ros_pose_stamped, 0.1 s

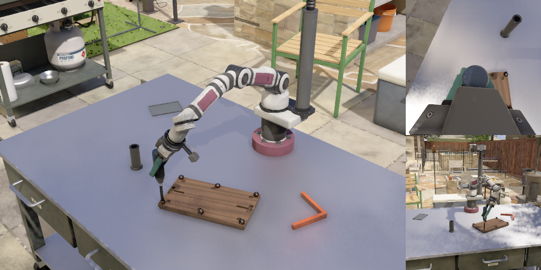R 574 -22 163, 12 -48 -87, -97 -25 1, 34. Camera 1370 1070 1114, -58 -63 -52, -72 69 -3
pose: {position: {x: 0.5739, y: -0.0225, z: 0.1635}, orientation: {x: 0.766, y: -0.590, z: 0.199, w: 0.160}}
gripper: {position: 0.0341}

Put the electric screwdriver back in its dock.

pose: {position: {x: 0.5731, y: -0.0231, z: 0.1665}, orientation: {x: 0.765, y: -0.591, z: 0.202, w: 0.159}}
gripper: {position: 0.0000}
